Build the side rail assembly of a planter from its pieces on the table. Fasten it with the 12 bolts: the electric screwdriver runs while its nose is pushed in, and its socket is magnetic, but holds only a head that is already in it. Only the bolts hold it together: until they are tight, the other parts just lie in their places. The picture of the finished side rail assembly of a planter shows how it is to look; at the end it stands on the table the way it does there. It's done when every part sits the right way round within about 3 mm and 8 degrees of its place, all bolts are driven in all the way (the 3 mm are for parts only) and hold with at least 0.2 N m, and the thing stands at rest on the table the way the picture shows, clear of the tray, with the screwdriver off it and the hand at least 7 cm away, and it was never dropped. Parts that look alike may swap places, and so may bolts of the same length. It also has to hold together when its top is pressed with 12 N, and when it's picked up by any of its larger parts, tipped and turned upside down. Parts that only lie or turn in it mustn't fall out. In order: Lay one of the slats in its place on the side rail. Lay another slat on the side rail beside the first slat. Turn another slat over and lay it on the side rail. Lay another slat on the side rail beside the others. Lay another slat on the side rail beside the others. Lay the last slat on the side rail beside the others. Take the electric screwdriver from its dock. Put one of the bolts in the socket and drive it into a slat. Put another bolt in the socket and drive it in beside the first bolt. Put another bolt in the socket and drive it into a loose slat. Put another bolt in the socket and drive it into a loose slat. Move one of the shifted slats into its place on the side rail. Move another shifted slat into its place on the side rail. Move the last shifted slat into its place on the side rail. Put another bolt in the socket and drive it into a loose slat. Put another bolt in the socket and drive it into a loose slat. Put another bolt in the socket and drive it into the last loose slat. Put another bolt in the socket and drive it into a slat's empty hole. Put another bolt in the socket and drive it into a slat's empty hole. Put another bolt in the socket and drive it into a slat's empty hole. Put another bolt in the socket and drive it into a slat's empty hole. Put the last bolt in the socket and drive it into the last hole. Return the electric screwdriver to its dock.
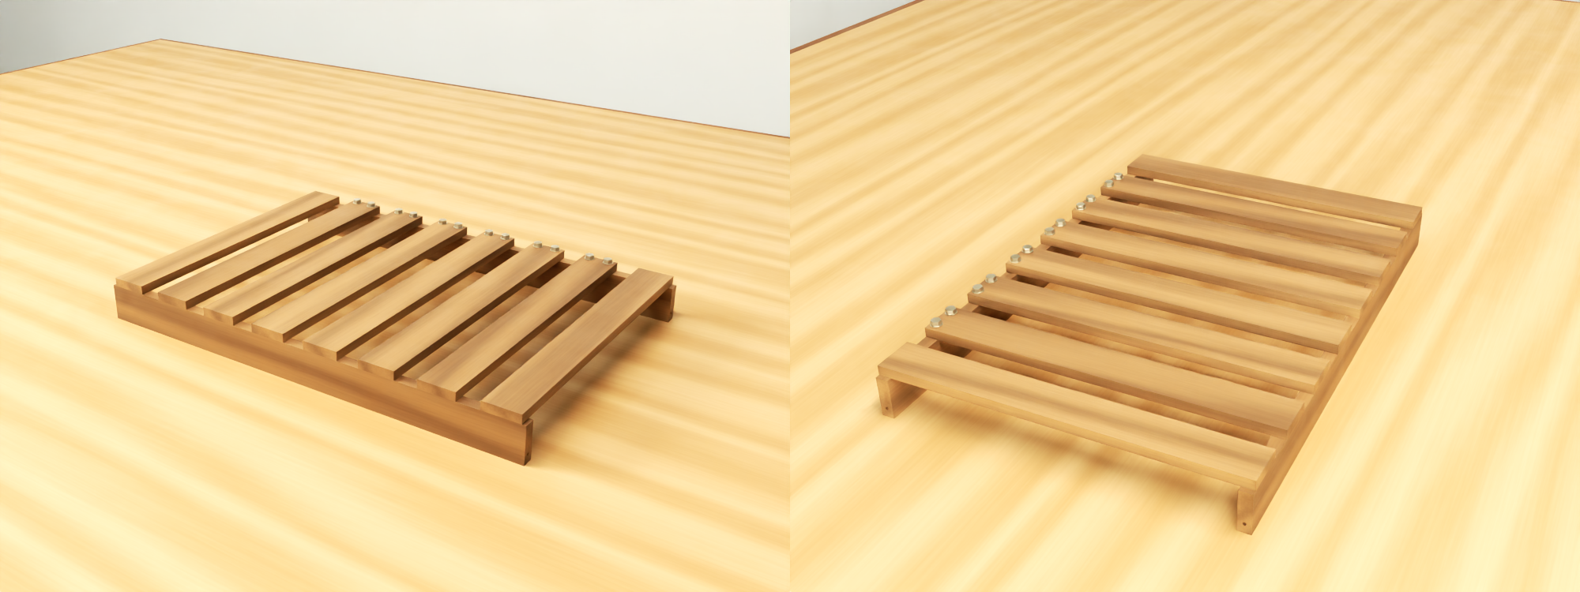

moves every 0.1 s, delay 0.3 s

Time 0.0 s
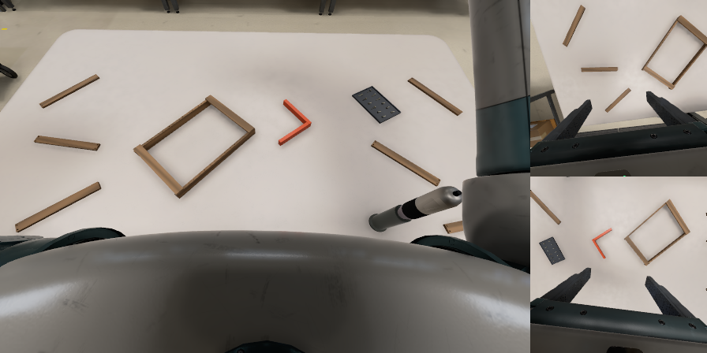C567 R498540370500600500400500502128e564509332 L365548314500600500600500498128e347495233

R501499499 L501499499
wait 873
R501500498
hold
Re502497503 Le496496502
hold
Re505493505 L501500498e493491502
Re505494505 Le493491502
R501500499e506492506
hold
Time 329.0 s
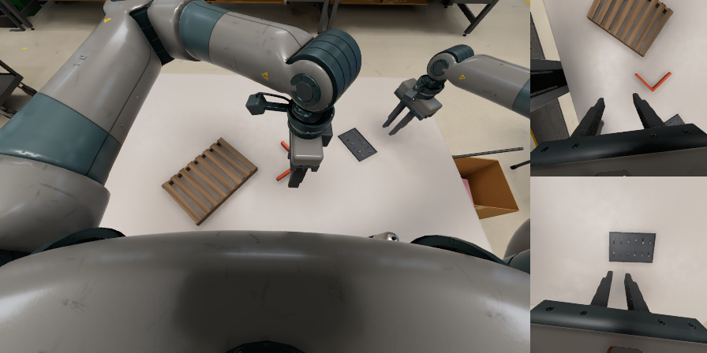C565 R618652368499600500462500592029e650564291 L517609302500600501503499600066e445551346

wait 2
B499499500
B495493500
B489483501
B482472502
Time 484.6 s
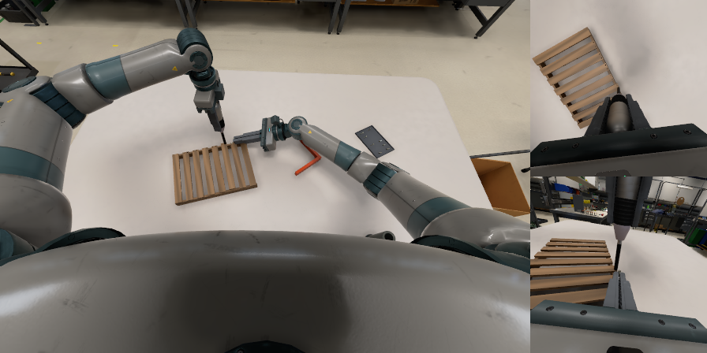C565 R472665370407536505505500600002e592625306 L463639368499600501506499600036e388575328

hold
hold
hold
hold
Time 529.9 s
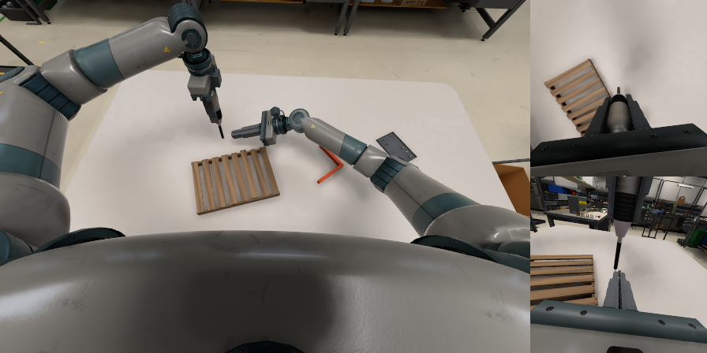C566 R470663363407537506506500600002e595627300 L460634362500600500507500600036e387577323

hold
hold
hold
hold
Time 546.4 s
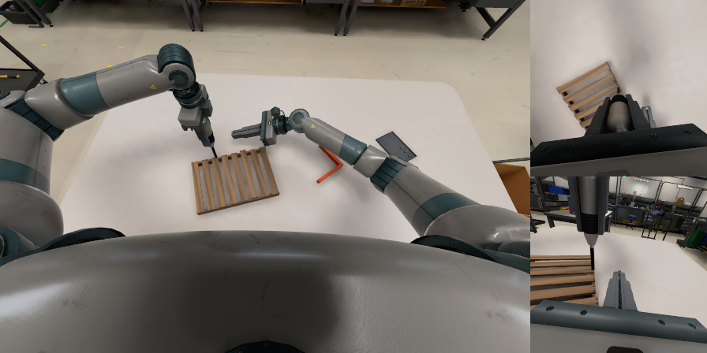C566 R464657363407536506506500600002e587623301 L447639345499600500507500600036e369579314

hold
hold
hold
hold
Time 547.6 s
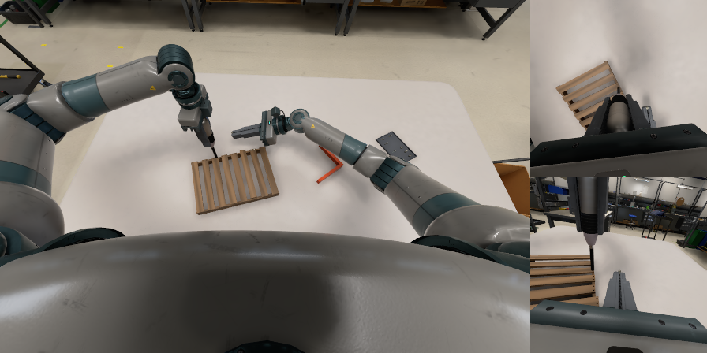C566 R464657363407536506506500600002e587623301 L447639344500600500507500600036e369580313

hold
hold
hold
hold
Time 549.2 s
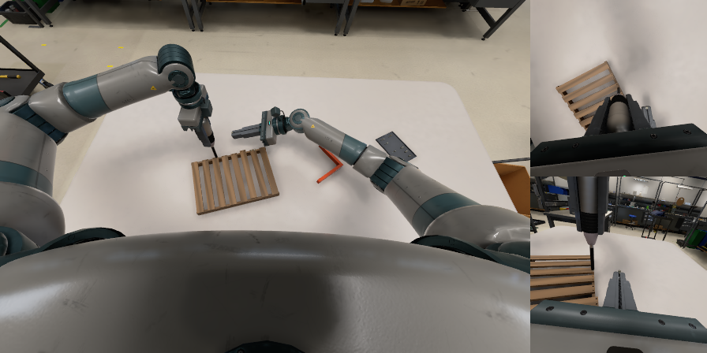C566 R464657363407536506506500600002e587623301 L447639345500600500507500600036e369581313

L500495498
L500494498
L501494499
hold
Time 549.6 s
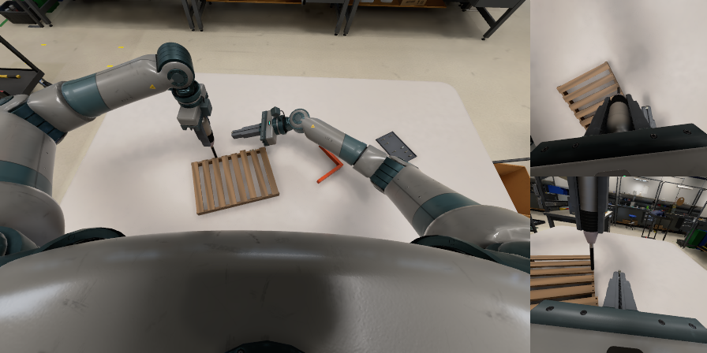C566 R464657363407536506506500600002e587623300 L447638344499600500507500600036e369581313

hold
hold
hold
hold
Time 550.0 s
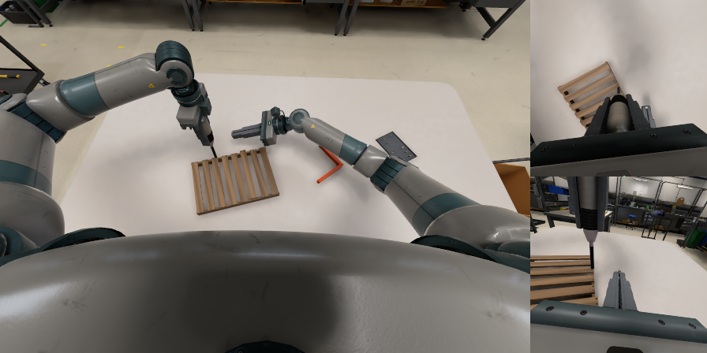C566 R464657363407536506506500600002e587623300 L447637344499600500507500600036e369580313

hold
hold
hold
hold
L500498499
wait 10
Le502506499
hold
hold
L501500499
L501502499
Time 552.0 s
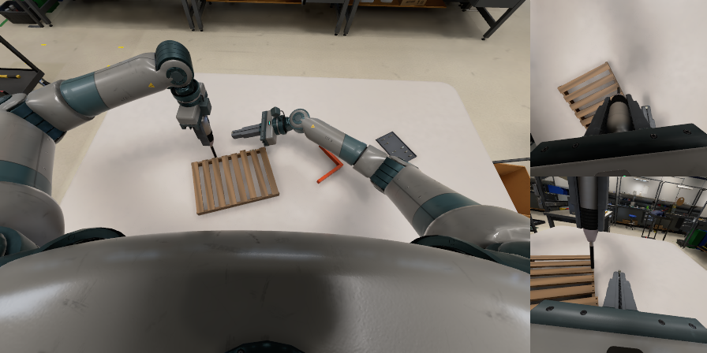C566 R464657363407536506506500600002e587623300 L447637344499600500507500600036e369581313

L501504499
L500505499
L500505499
L500505499
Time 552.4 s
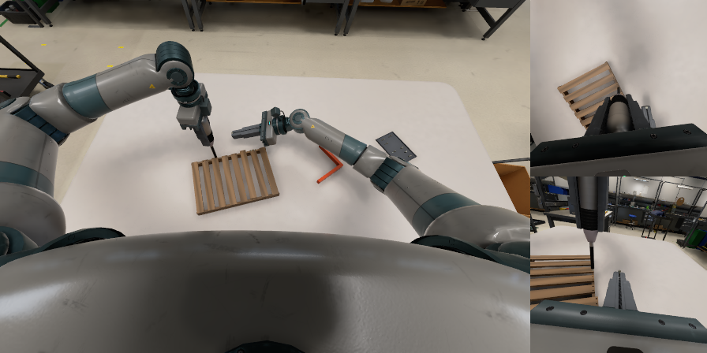C566 R464658363407536506506500600002e587623300 L447638344499600500507500600036e370582312

hold
L501503499
hold
hold
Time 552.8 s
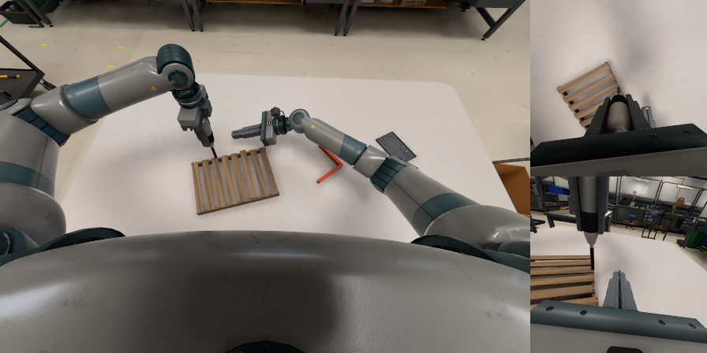C566 R464658363407536506506500600002e587623300 L447639344499600500507500600036e369583312

hold
hold
hold
hold
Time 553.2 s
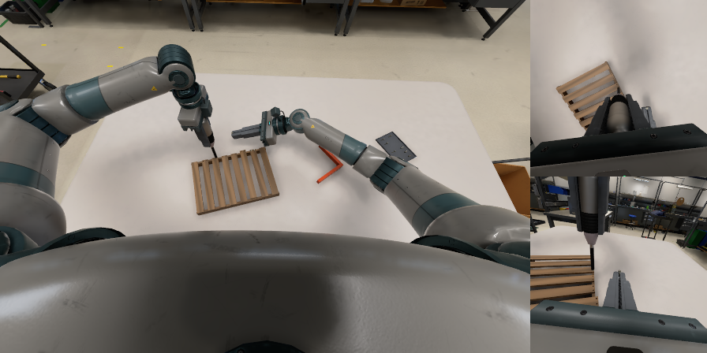C566 R464658363407536506506500600002e587623301 L447639345499600500507500600036e370583313

hold
hold
hold
hold
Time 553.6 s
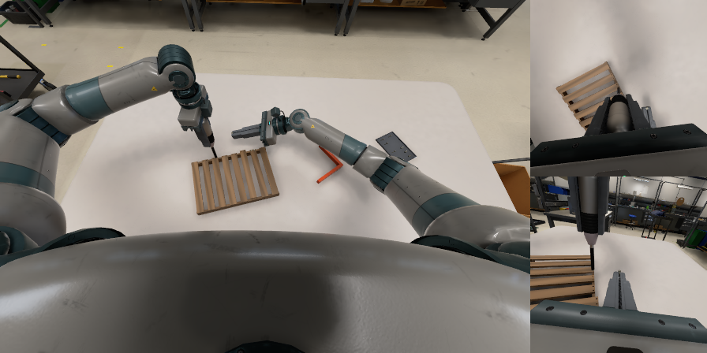C566 R464658363407536506506500600002e587623301 L447639345499600500507500600036e370583313

hold
L500503498
hold
hold
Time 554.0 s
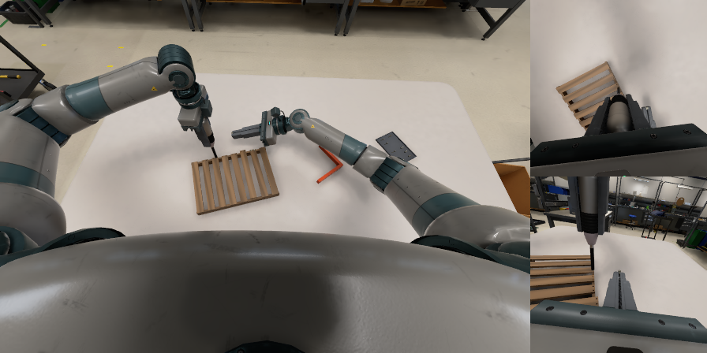C566 R464658363407536506506500600002e587623301 L447639345499600500507500600036e370583313

hold
hold
hold
hold
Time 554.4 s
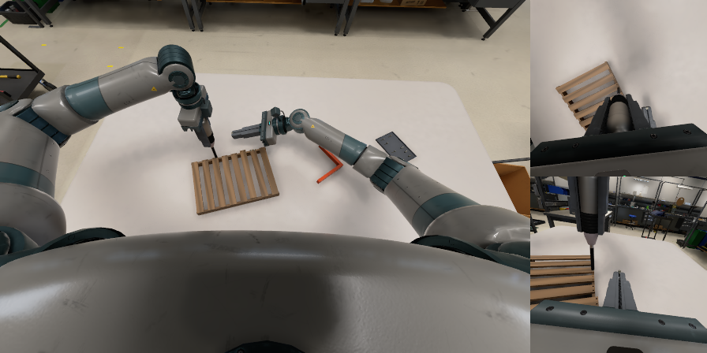C566 R464658363407536506506500600002e587623301 L447639345499600500507500600036e369583312

hold
hold
hold
hold
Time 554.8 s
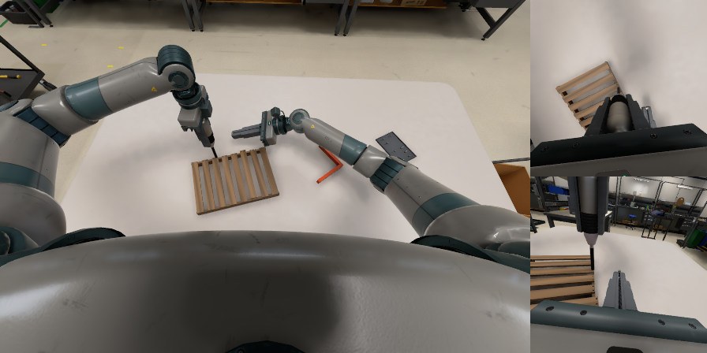C566 R464658363407536506506500600002e587623301 L447639345500600500507500600036e369583312

hold
L500502499
L500501499
L500499499
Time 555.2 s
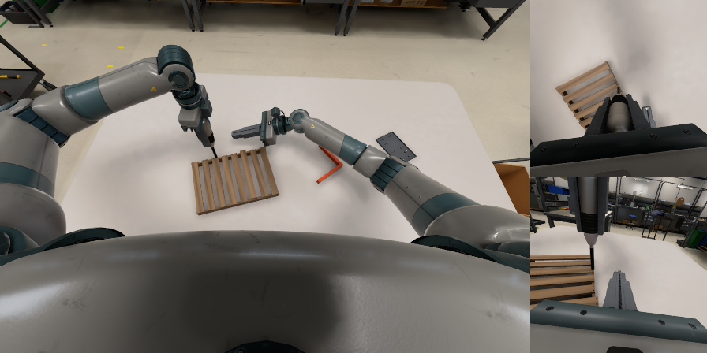C566 R464658363407536506506500600002e587623301 L447639345500600500507500600036e369583312

L500497499
L500496498
L500495498
L500495498
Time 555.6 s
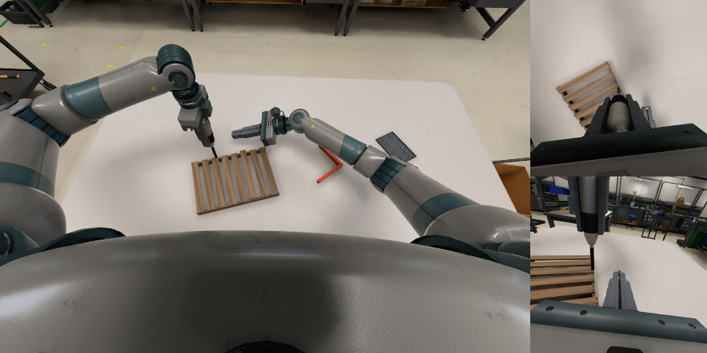C566 R464658363407536506506500600002e587623301 L447639345499600500507500600036e369582313

L500494499
hold
hold
hold
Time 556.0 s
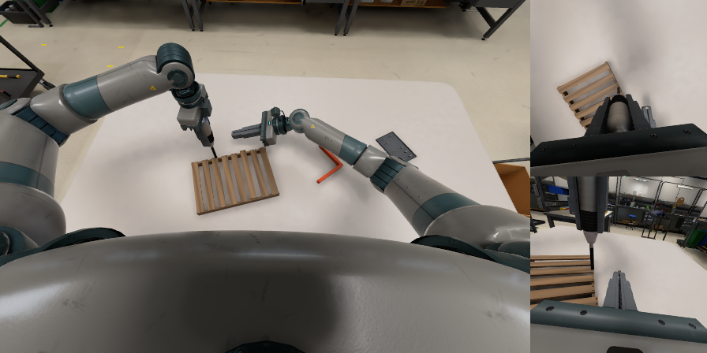C566 R464658363407536506506500600002e587623300 L447638344499600500507500600036e369582312

L501497499
hold
hold
Le502506499
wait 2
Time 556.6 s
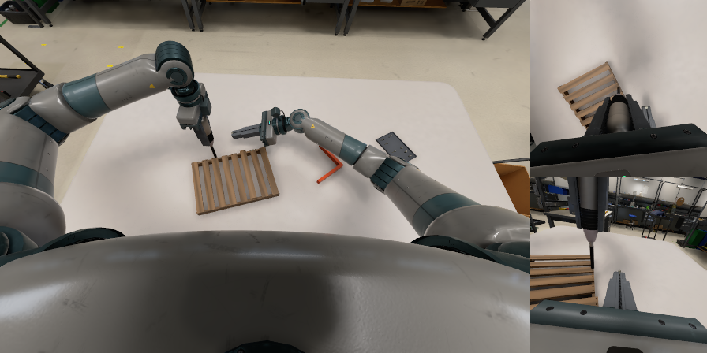C566 R464658363407536506506500600002e587623300 L447637344499600500507500600036e370582313

L501499499
L501501499
L501503499
L501504499
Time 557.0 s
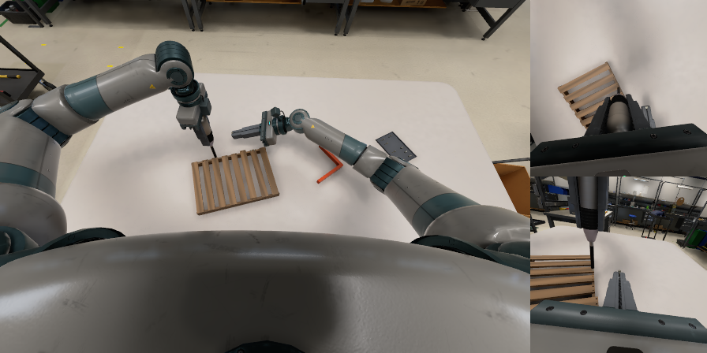C566 R464658363407536506506500600002e587623300 L447637344499600500507500600036e370583312

L501505499
L501505499
hold
L501503499
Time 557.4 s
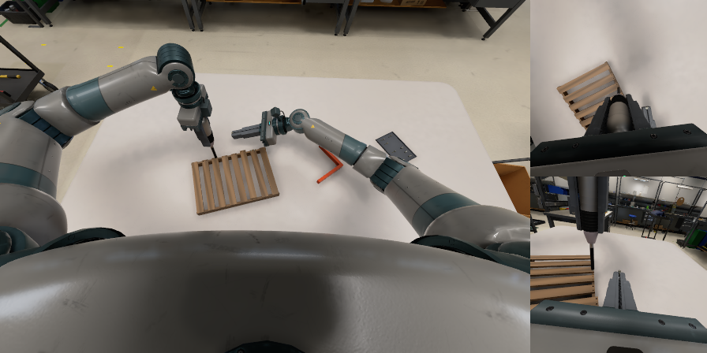C566 R464658363407536506506500600002e587623300 L447639344499600500507500600036e370584312

hold
hold
hold
hold
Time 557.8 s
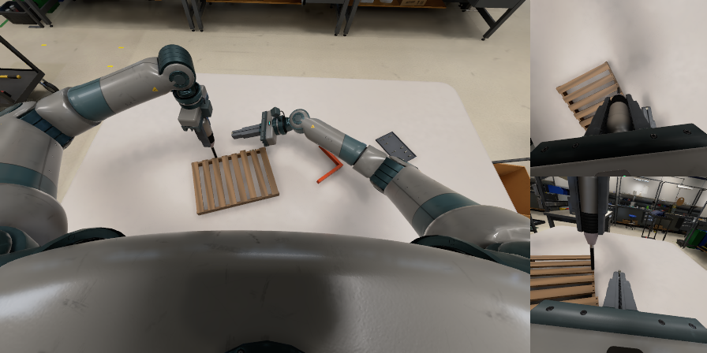C566 R464658363407536506506500600002e587623301 L447639345499600500507500600036e370584312

hold
hold
hold
hold
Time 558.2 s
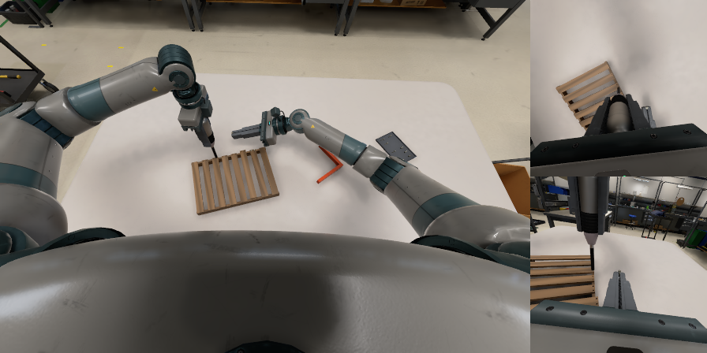C566 R464658363407536506506500600002e587623300 L447639345499600500507500600036e370584312

L499502498
hold
L500502498501500500500
hold
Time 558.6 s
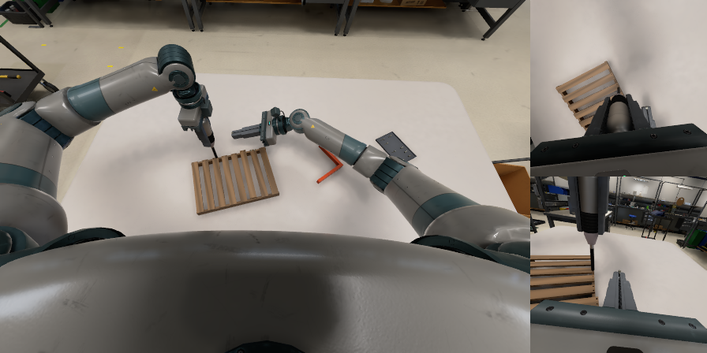C566 R464658363407536506506500600002e587623301 L447639345499600500507500600036e370584312

L500503499
hold
hold
hold
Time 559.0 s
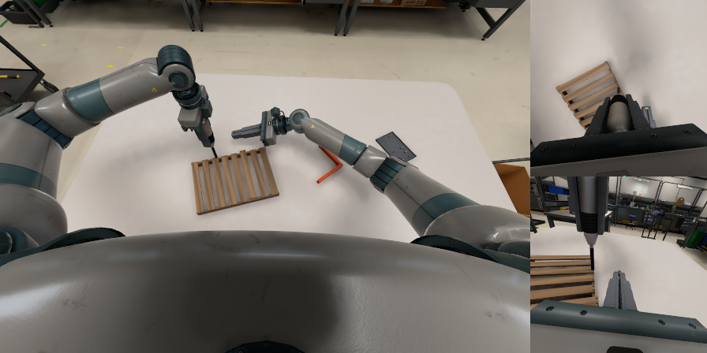C566 R464658363407536506506500600002e587623301 L447639344500600501507499600036e370584312

hold
hold
hold
R499499495
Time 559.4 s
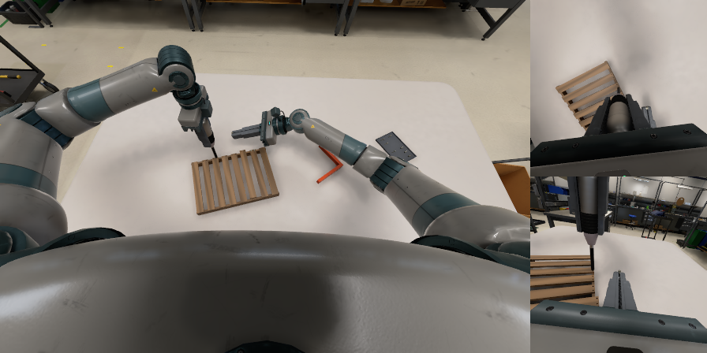C566 R464658363407536506506500600002e587623301 L447639345500600500507500600036e370584312

R496499489
R492501478
R486503466
R481504455 L499501498
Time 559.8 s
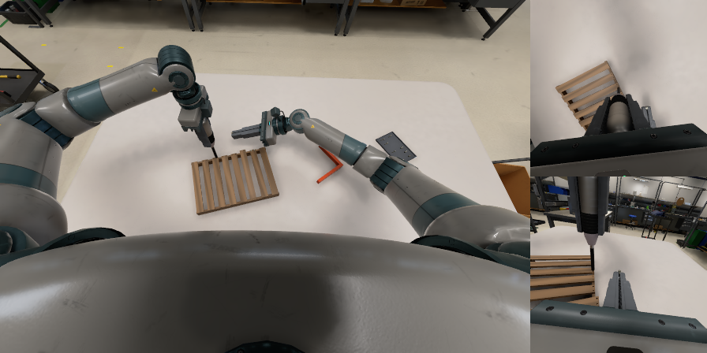C566 R463658362407536506506500600002e587623300 L447639345500600500507500600036e370584312

R478504448 L500502498
R477505444
R477506443
R477509449500499501500
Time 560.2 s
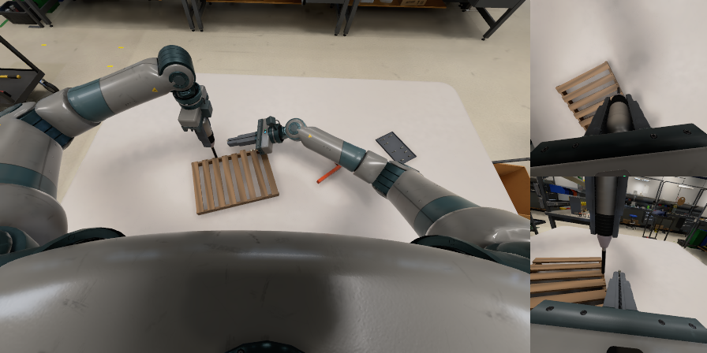C566 R458659350407536506507500600002e589625297 L447639344500600501507499600036e370584312

R477513458
R479516471
R484517484
R491514493
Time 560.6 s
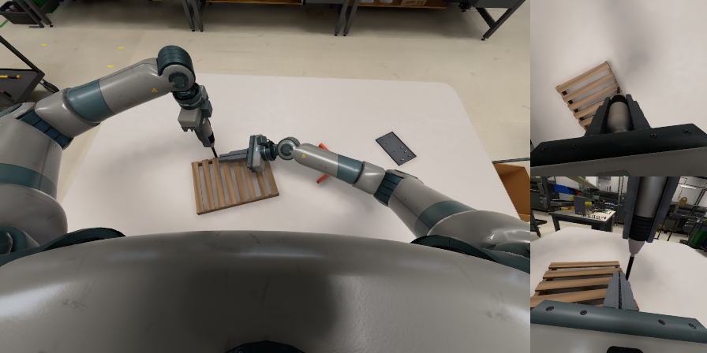C566 R452661336407536506506500600002e590628293 L447639345500600501507499600036e370584312

R496509498
R499504499 L500503499
hold
hold
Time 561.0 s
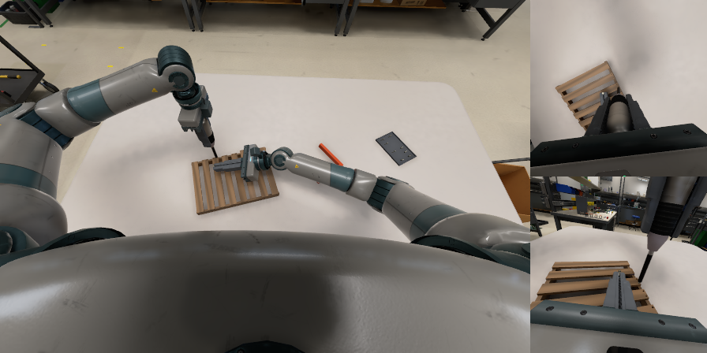C566 R447667331407535505506500600002e585632290 L447640345500600501507499600036e370585312

R501500500500500499500
hold
hold
hold
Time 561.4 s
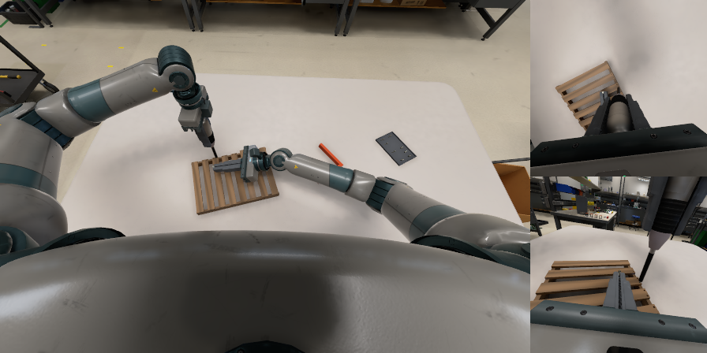C566 R447667331407535506506500600002e585632290 L447640345500600501507499600036e370585312

hold
hold
hold
L499503499
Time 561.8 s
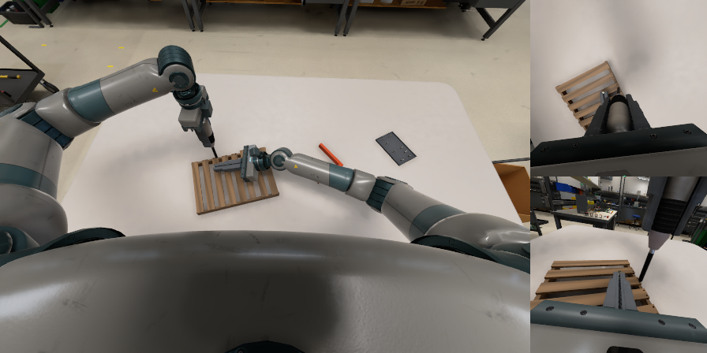C566 R447667331407536505506500600002e585632290 L447640345500600500507500600036e370585312

R500500499
hold
hold
hold
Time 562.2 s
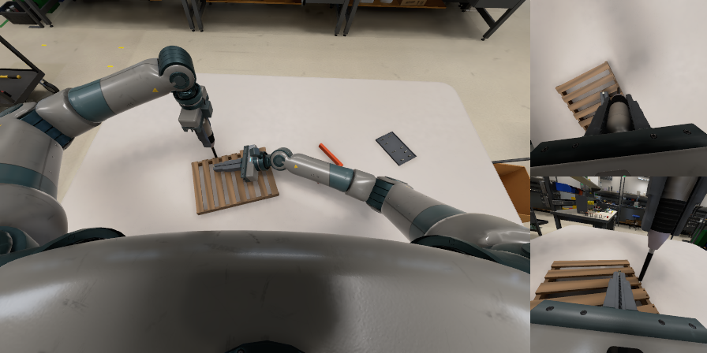C566 R447667331407536505506500600002e585632290 L447640345500600501507499600036e370585312

hold
L500503498
hold
hold
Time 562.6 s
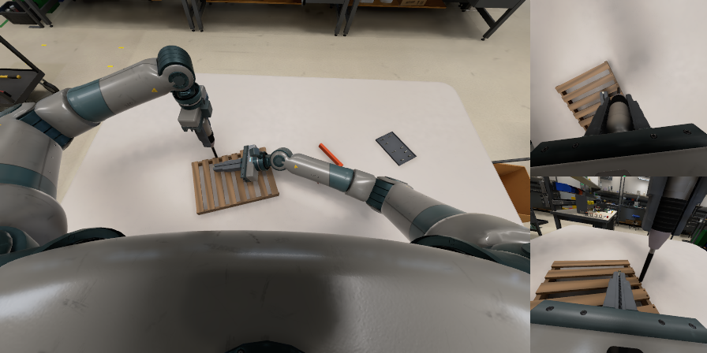C566 R447667331407536506506500600002e585632290 L447640345500600501507499600036e370585312

hold
hold
hold
hold
